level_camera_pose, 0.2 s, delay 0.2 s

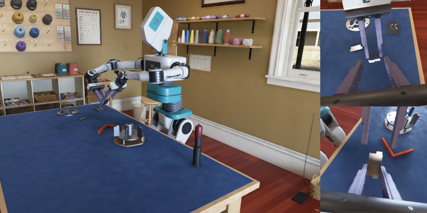R -408 478 1884, 53 71 -47, -65 -1 -76, 32. L -366 433 1844, -53 71 46, 65 -1 76, 58. Base. Camera 622, 1 26 97, 100 -3 0
R398620721553571453435499424032 L409608711447571546565499576058 B500500500

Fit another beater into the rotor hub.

R398620721553571453435499424023 L405614715446571546565500576058
